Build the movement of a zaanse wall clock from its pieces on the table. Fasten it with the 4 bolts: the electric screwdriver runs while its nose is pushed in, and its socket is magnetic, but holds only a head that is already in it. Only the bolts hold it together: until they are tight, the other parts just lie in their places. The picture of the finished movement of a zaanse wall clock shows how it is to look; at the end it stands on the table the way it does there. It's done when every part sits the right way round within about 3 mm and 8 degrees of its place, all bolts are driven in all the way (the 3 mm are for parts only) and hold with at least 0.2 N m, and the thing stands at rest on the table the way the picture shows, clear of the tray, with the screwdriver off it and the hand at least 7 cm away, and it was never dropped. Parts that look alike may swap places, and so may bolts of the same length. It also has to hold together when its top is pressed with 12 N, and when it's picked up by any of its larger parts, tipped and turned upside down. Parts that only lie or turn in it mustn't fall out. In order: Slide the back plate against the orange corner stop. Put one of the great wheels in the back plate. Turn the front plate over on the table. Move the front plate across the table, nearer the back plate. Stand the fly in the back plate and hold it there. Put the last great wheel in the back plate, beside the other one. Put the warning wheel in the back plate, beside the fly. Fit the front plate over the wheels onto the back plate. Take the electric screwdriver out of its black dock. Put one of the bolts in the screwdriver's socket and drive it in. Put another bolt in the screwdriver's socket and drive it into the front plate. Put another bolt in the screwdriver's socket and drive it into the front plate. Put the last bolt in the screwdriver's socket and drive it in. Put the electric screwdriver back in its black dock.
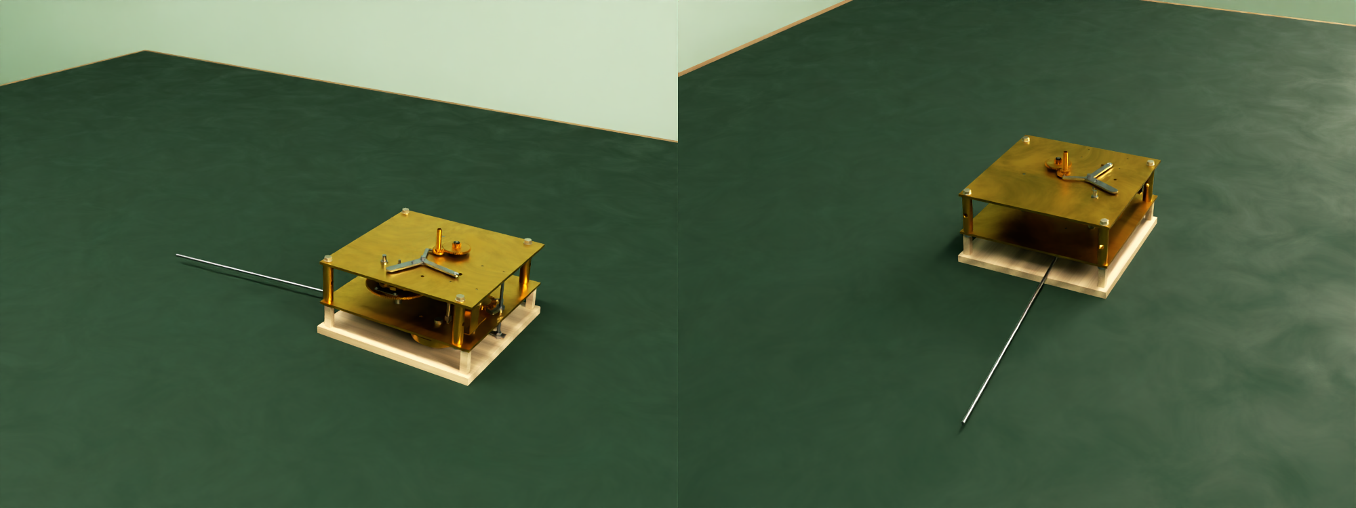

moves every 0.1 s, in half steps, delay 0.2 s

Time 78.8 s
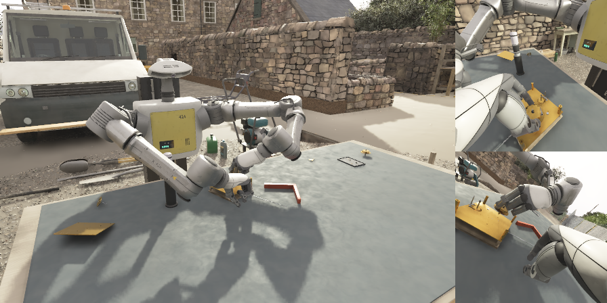C519 R514623473524596513577473558003t516536634i517564636m507547580r489543571e406550469 L509617514474586543589504545020t514475634i517427635m507451568r489454560e575562581

Lt495486496
Lt495486497
Lt495486497
Lt495486497
Lt495486497
Lt495486497
Lt495486497
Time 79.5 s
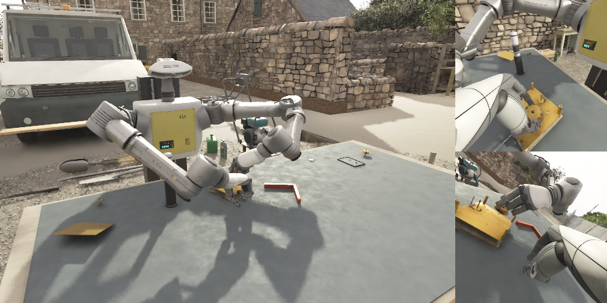C519 R514623473524596513577473558003t516536634i517564636m507547580r489543571e406550469 L509617514474586543589504545020t514475634i517427635m507451568r489454560e575562581

Lt495486497
Lt495486497
Lt495486496
Lt495486496
Lt495486496
Lt495486497
Lt495486497
Lt495486497
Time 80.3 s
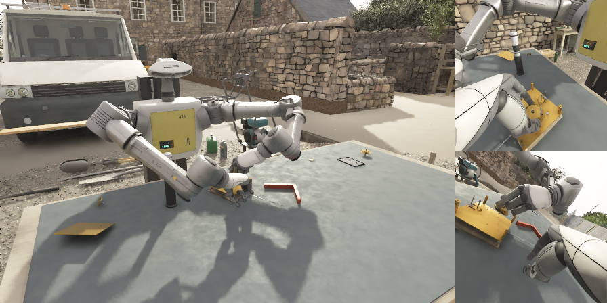C519 R514623473524596513577473558003t516536634i517564636m507547580r489543571e406550469 L509617514474586543589504545019t514475634i517427635m507451568r489454560e575562581

Lt495486497
Lt495486497
Lt495486497
Lt495486497
Lt495486497
Lt495486496
Lt495486496
Lt495486496
Lt495486497i502514496
Lt495486497
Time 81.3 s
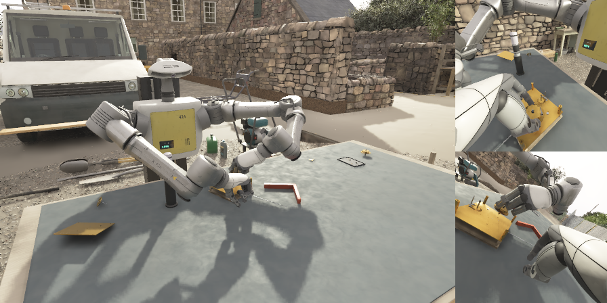C519 R514623473524596513577473558003t516536634i517564636m507547580r489543571e406550469 L509617514474586543589504545019t514474634i517427635m507451568r489454560e575562581

Lt495486497
Lt494485497
Lt495485497
Lt495485497
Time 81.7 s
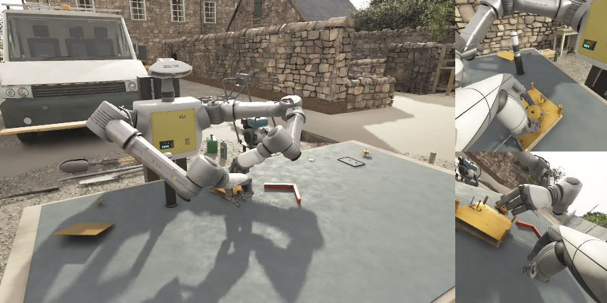C519 R514623473524596513577473558003t516536634i517564636m507547580r489543571e406550469 L509617514474586543589504545020t514475634i518427635m507451568r489454560e575562581

Lt495485496i501513496
Lt495485496
Lt495485496
Lt495486497
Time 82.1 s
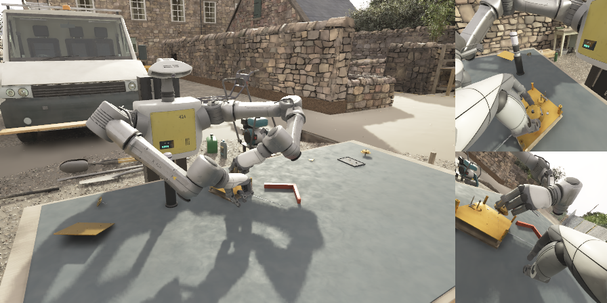C519 R514623473524596513577473558003t516536634i517564636m507547580r489543571e406550469 L509617514474586543589504545020t514475634i518427635m507451568r489454560e575562581

Lt495486497
Lt495486497
Lt495486497
Lt495486497
Lt495486497
Lt495485497
Lt495485497
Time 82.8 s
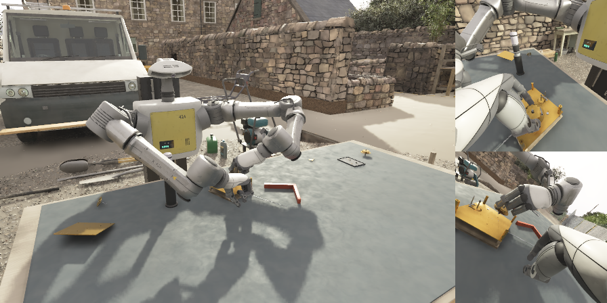C519 R514623473524596513577473558003t516536634i517564636m507547580r489543571e406550469 L509617514474586543589504545020t514475634i518427635m507451568r489454560e575562581

Lt495485496
Lt495486496
Lt495486496
Lt495486497
Lt495486497
Lt495486497
Lt495485497
Lt495485497
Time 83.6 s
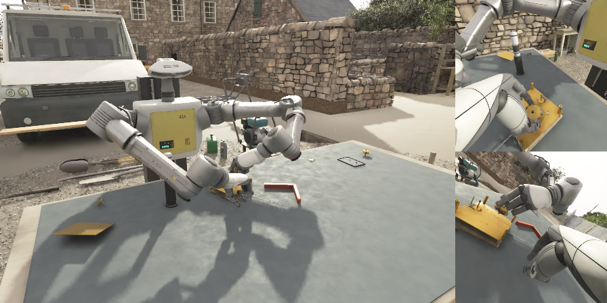C519 R514623473524596513577473558003t516536634i517564636m507547580r489543571e406550469 L509617514474586543589504545020t514475634i518427635m507451568r489454560e575562581

Lt495486497
Lt495486496
Lt495486496
Lt495486496
Lt495486497
Lt495486497i501513497
Lt495486497
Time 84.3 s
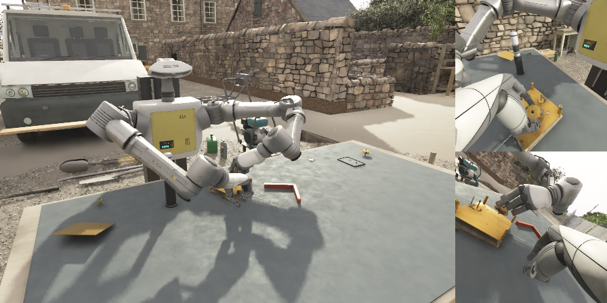C519 R514623473524596513577473558003t516536634i517564636m507547580r489543571e406550469 L509617514474586543589504545020t514475634i518427635m507451568r489454560e575562581

Lt495485497
Lt495486497
Lt495486496
Lt495486496
Lt495486496
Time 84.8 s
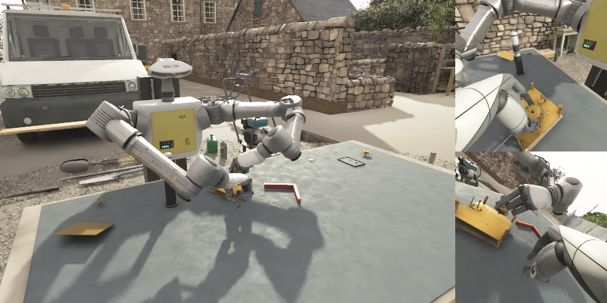C519 R514623473524596513577473558003t516536634i517564636m507547580r489543571e406550469 L509617514474586543589504545019t515474634i517426635m507451568r489454560e575562581

Lt495486497
Lt495486497
Lt495486497
Lt495486497
Lt495486496
Lt495486496i502514496
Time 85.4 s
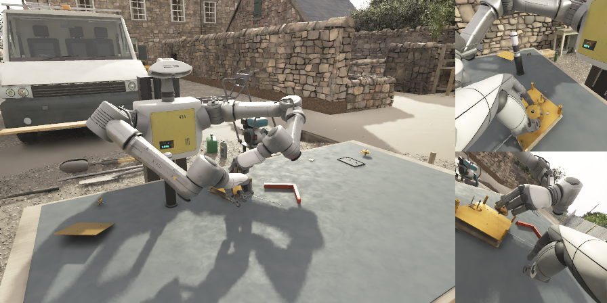C519 R514623473524596513577473558003t516536634i517564636m507547580r489543571e406550469 L509617514474586543589504545019t515474634i517426635m507451568r489454560e575562581

Lt495486496
Lt495486497
Lt495486497
Lt495486497
Lt496485497i501513497
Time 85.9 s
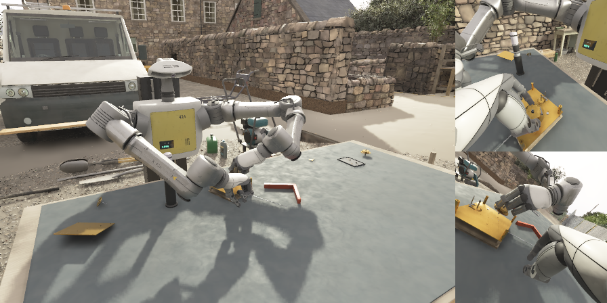C519 R514623473524596513577473558003t516536634i517564636m507547580r489543571e406550469 L509617514474586543589504545019t514475634i518427635m507451568r489454560e575562581

Lt496485497
Lt496485497
Lt495486496
Lt495486496
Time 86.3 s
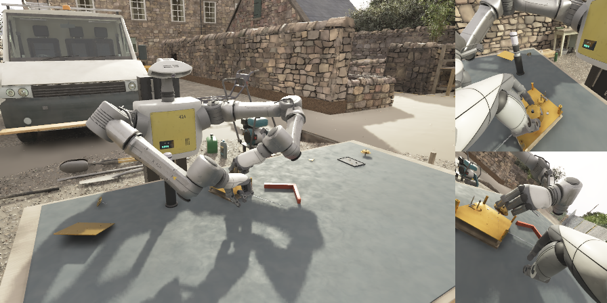C519 R514623473524596513577473558003t516536634i517564636m507547580r489543571e406550469 L509617514474586543589504545019t515474634i518426635m507451568r489454560e575562581

Lt495486496
Lt495486497
Lt495486497
Lt495486497
Lt496486496
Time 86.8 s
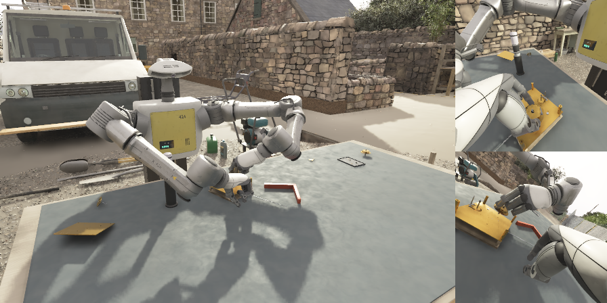C519 R514623473524596513577473558003t516536634i517564636m507547580r489543571e406550469 L509617514474586543589504545019t515474634i518426635m507451568r489454560e575562581

Lt496486496
Lt496486496
Lt496486497
Lt496486497
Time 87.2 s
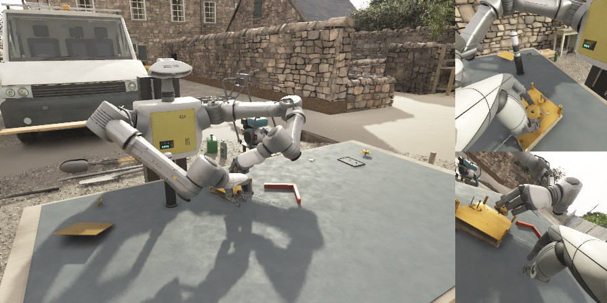C519 R514623473524596513577473558003t516536634i517564636m507547580r489543571e406550469 L509617514474586543589504545019t515474634i518427635m507451568r489454560e575562581

Lt496486497
Lt496486497
Lt496486497
Lt496486497
Lt496486497
Lt496486496
Lt496486496
Lt496486496
Lt496486497
Lt496486497
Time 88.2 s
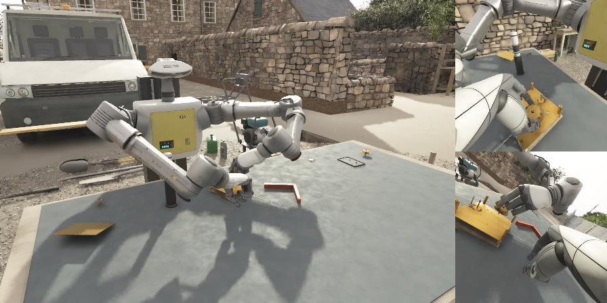C519 R514623473524596513577473558003t516536634i517564636m507547580r489543571e406550469 L509617514474586543589504545019t515474634i518427635m507451568r489454560e575562581

Lt496486497
Lt496486497
Lt496486497
Lt496486497
Lt496486497
Lt496486497
Lt496486497
Lt496486496
Lt496486496
Lt496486496
Lt496486497
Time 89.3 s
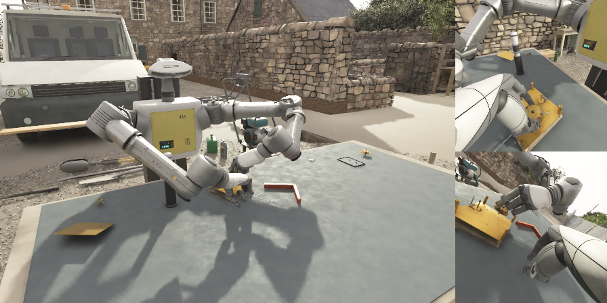C519 R514623473524596513577473558003t516536634i517564636m507547580r489543571e406550469 L509617514474586543589504545019t515474634i518427635m507451568r489454560e575562581

Lt497486497
Lt497486497
Lt497486497
Lt497486497
Lt497486497
Lt497486497
Lt497486497
Lt497486497
Lt497486497
Lt497486497
Lt497486497
Lt497486497
Lt497486497
Lt497486497
Lt497486496
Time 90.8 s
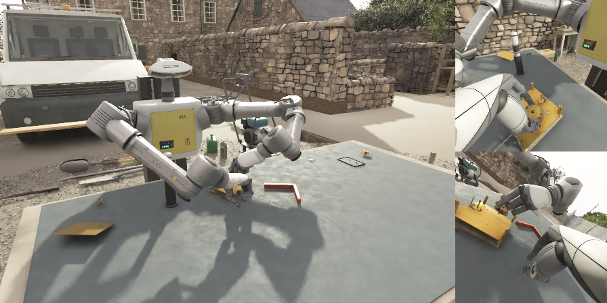C519 R514623473524596513577473558003t516536634i517564636m507547580r489543571e406550469 L509617514474586543589504545019t515474634i518427635m507451568r489454560e575562581

Lt497486496
Lt497486497
Lt497486497
Lt497486497
Lt497486497
Lt497486497
Lt497486497
Lt497486497
Lt497486497
Lt497486497
Lt497486497
Lt497486497
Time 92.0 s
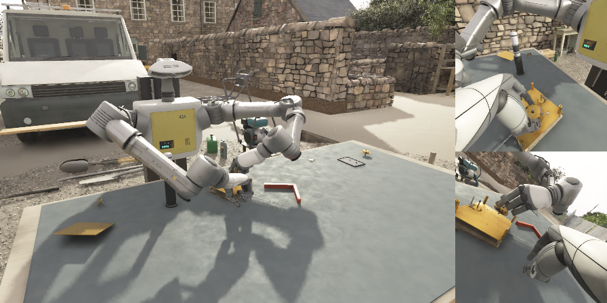C519 R514623473524596513577473558003t516536634i517564636m507547580r489543571e406550469 L509617514474586543589504545019t515474634i518427635m507451568r489454560e575562581

Lt498486497
Lt498486496
Lt498486496
Lt498486497
Lt498486497
Lt498486497
Lt498486497
Lt498486497
Lt498486497
Lt498486497
Lt498486497
Lt498486497
Lt498486497
Lt498486497
Lt498486497
Lt498486497
Lt498486497
Lt498486497
Lt498486497
Lt498486497
Lt498486497
Lt498486497
Lt498486497
Lt498486497
Lt498486497
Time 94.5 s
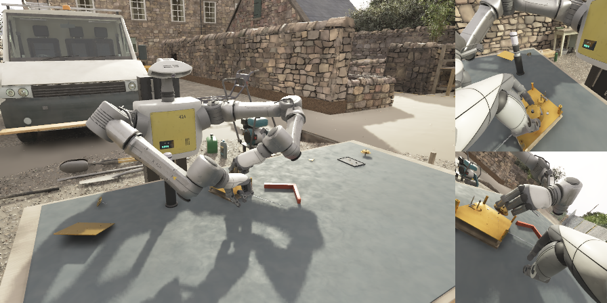C519 R514623473524596513577473558003t516536634i517564636m507547580r489543571e406550469 L509617514474586543589504545019t515474634i518427635m507451568r489454560e575562581

Lt498486497
Lt498486497
Lt498486497
Lt498486497
Lt498486497
Lt499486497
Lt499486497
Lt499486497
Lt499486497
Lt499486497
Lt499486497
Lt499486497
Lt499486497
Lt499486497
Lt499486497
Lt499486497
Lt499486497
Lt499486497
Lt499486497
Lt499486497
Lt499486497
L497498501499500497500t499486497
L496502502494500494500t499486497
L496504502492500490500t499486497
L498506503491500489500t499486497
L498504503491500489500t499486497
Lt499486497
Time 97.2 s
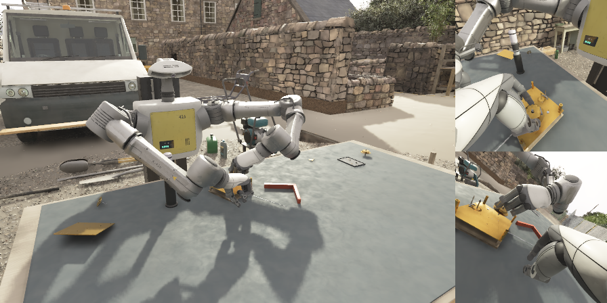C519 R514623473524596513577473558003t516536634i517564636m507547580r489543571e406550469 L509618514478589541589501545019t515474634i518427635m507451568r489454560e575561582

Lt499486497
L497498501t499486497
Lt499486497
Lt499486497
Lt499486497
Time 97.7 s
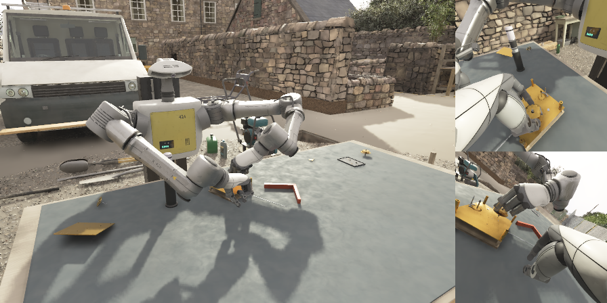C519 R514623473524596513577473558003t516536634i517564636m507547580r489543571e406550469 L509619514482591537589499545019t515474634i518427635m507451568r489454560e575559583

Lt499486497
L499500502498500499500t499486497
Lt499486497
Lt499486497
Lt499486497
Lt499486497
Lt500486497
Lt500486497
Lt500486497
R499502502 L497502501t500486497
R499508502 L497508501t500486497
R497508501 L497508501t500486497
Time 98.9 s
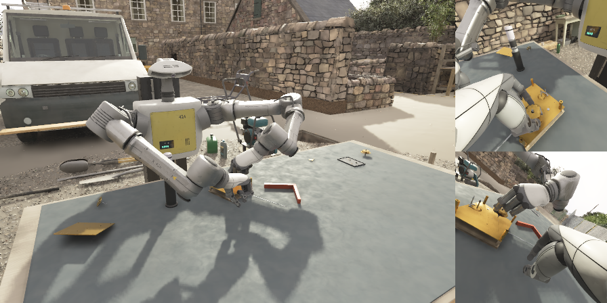C519 R514623473524596513577473558003t516536634i517564636m507547580r489543571e406550469 L509619514482591537589499545019t515474634i518427635m507451568r489454560e575559583

Lt500486497
Lt500486497
Lt500486497
Lt500486497
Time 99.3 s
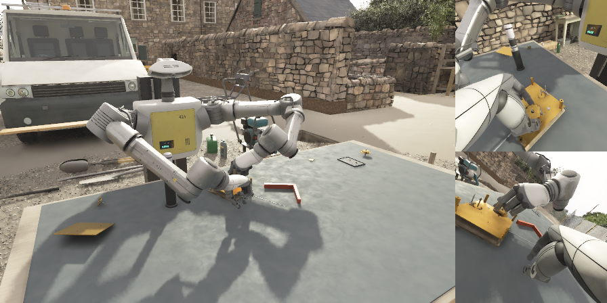C519 R514625473524596513577473558003t516536634i517564636m507547580r489543571e406551469 L509621514482591537589499545019t515474634i518427635m507451568r489454560e575560583

Lt500486497
Lt500486497
Lt500486497
Lt500486497
Lt500486497
Lt500486497
Lt500486497
Lt500486497
Lt500486497
Lt500486497
Lt500486497
Lt500486497
Lt500486497
Lt500486497
Lt500486497
Lt500486497
Lt500486497i500513497
Lt500486497
Lt500486497
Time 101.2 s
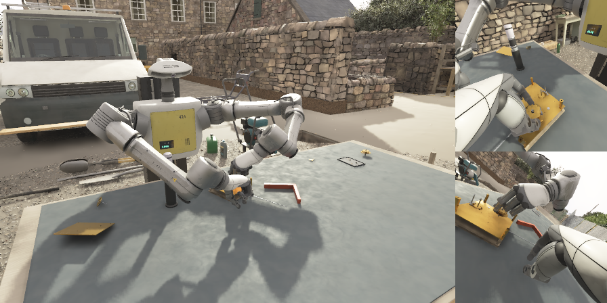C519 R514625473524596513577473558003t516536634i517564636m507547580r489543571e406551469 L509621514482591537589499545019t515474634i518427635m507451568r489454560e575560583

Lt500486497
Lt500486497
Lt500486497
Lt500486497
Lt500486497
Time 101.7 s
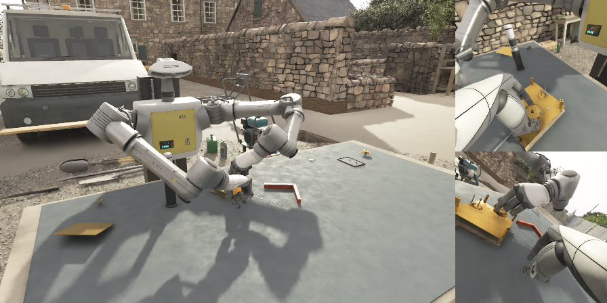C519 R514625473524596513577473558003t516536634i517564636m507547580r489543571e406551469 L509621514482591537589499545019t515474634i516426635m507451568r489454560e575560583

Lt499486497
Lt499486497
Lt499486497
Lt499486497
Lt499486497
Lt499486497
Lt499486497
Lt499486497
Lt499486497
Lt499486497
Lt498486496i502514496
Lt498486496
Lt498486497
Lt498486497
Lt498486497
Lt498486497i502513497
Lt498486497
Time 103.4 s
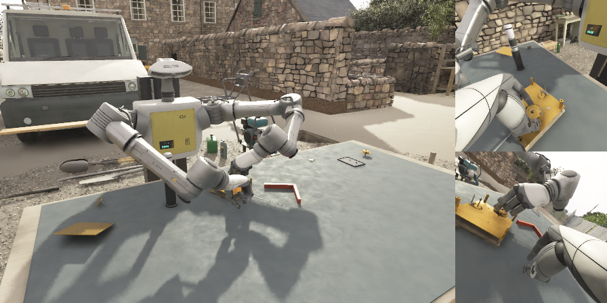C519 R514625473524596513577473558003t516536634i517564636m507547580r489543571e406551469 L509621514482591537589499545019t515474634i516427635m507451568r489454560e575560583

Lt498486497
Lt498486497
Lt498487497i502512497
Lt499494499i501505499
Lt500501500i499500500
